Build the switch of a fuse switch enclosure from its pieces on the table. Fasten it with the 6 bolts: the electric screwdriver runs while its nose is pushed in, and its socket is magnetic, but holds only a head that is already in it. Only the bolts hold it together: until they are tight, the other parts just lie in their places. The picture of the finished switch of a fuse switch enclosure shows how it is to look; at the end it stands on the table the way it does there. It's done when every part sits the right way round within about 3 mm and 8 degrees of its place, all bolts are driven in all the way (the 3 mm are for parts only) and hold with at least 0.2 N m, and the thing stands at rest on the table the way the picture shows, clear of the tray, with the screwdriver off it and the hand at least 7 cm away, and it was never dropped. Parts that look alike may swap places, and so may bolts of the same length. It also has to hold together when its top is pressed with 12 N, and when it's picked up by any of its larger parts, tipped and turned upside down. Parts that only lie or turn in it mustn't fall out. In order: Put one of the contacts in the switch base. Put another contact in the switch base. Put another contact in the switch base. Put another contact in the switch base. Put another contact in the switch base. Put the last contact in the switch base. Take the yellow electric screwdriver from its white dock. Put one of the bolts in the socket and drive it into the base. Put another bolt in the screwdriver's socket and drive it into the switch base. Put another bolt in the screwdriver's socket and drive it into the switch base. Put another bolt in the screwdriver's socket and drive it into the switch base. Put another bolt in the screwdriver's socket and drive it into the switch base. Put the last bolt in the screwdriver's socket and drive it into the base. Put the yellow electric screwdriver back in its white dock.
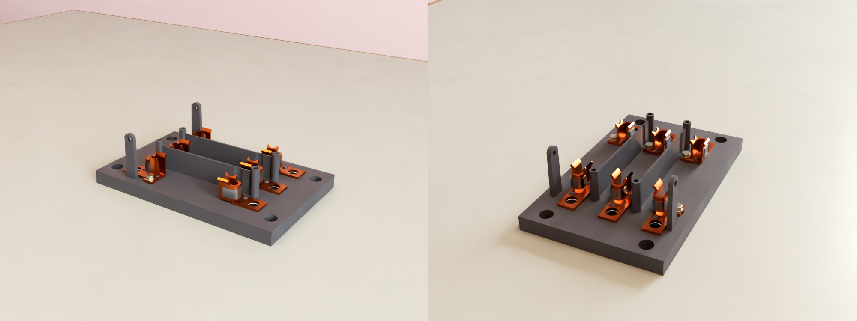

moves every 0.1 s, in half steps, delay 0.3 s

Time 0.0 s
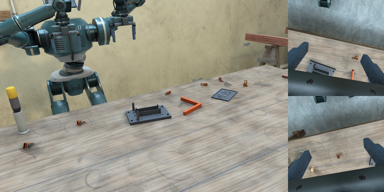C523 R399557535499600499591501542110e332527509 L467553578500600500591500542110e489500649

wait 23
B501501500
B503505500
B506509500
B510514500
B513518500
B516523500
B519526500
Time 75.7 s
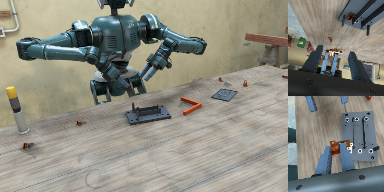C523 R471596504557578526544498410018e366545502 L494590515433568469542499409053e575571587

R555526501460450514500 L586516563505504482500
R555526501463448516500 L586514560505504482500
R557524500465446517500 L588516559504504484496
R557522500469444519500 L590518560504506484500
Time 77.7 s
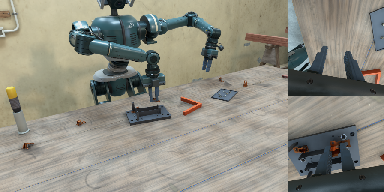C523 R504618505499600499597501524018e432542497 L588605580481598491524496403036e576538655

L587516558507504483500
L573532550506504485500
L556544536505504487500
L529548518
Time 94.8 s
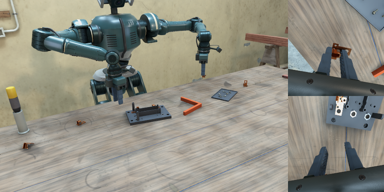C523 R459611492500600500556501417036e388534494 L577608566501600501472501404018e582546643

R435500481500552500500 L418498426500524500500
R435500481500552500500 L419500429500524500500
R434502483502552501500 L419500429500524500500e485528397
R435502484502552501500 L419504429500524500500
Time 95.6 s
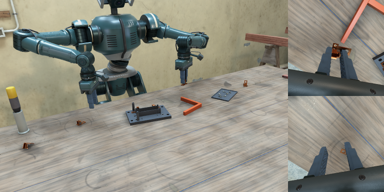C523 R430611485500600502481501402036e362535504 L543607535501600501439501421018e581565602

R451518486500544500500 L427502429498524499500e460480413
R470538492499532502500e490510510 L428498432498524499500
R486544497499522502500 L424498434499526502500
R497536498500512500500 L421498432499526502500
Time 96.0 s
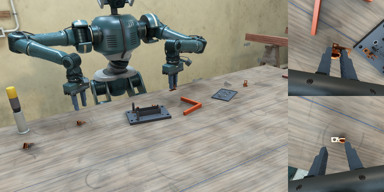C523 R416611481500600501445501416036e352538512 L527607520500600501425501434018e573567581

R499526502500506500500 L419498431497524501500
R500512500500502500500 L420496430498524499500
L422496431500524500500
L424496432499524502500
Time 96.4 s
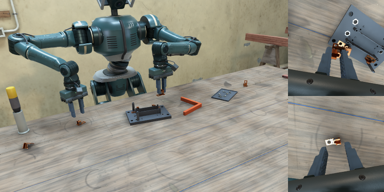C523 R413620481500600501434501425036e351540513 L510607505500600501414500449018e561566563

L427502434497524501500
L427510438497524501500
L445522455497520501500
L476534477
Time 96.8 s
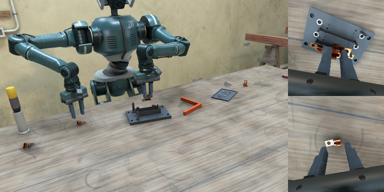C523 R413620481500600501433501426036e351541513 L494606491500600501406500465018e543562550

L497530494499504502500
hold
hold
hold
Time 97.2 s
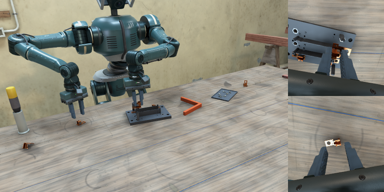C523 R413620481500600501433501426036e351541513 L484612483500600500403500476018e528561544

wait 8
L500502500
hold
hold
hold
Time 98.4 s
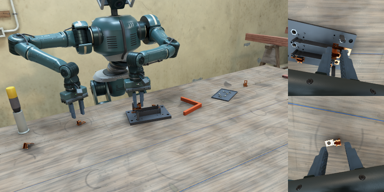C523 R413620481500600501433501426036e351541513 L484612483499600500403499477018e528562544

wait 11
L503500499
L505500498501500498500
L508506498
L506520497
L505534498
L500540500
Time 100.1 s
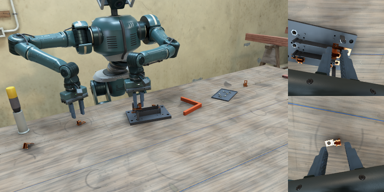C523 R413620481500600501433501426036e351541513 L485613483500600500403500477018e528562544

L499540502
L498536499
L499528497
L499514497
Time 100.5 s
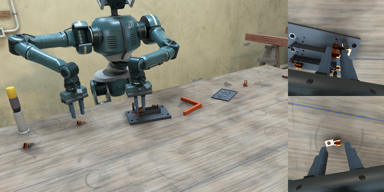C523 R413620481500600501433501426036e351541513 L486619483500600501403500477018e528565545

hold
hold
hold
hold
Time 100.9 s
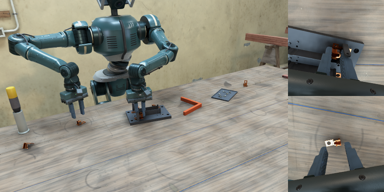C523 R413620481500600501433501426036e351541513 L486625482500600501403500477018e526567545

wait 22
L500502500
L499506502
L499508502
L501508503
L501508503
hold
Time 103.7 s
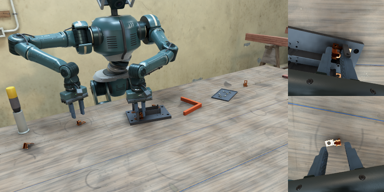C523 R413620481500600501433501426036e351541513 L486625482500600500403500477018e526567545

hold
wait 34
L502502501500498500515
L502502501500498500508
hold
